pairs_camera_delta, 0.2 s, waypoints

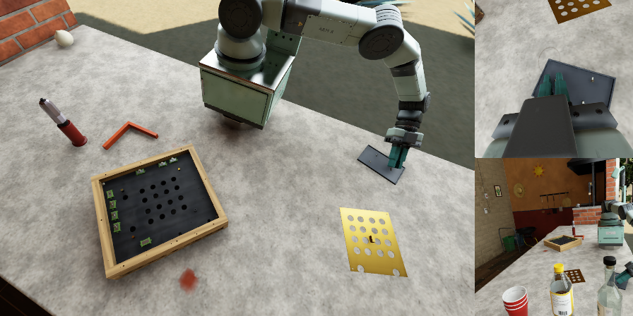R 562 23 765, -23 97 10, -97 -24 8, 11. Camera 644, 6 -54 -84

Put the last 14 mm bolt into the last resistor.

position x=+0 y=+2 z=+3 rotation rx=+0.4 ry=+0.3 rz=+0.1
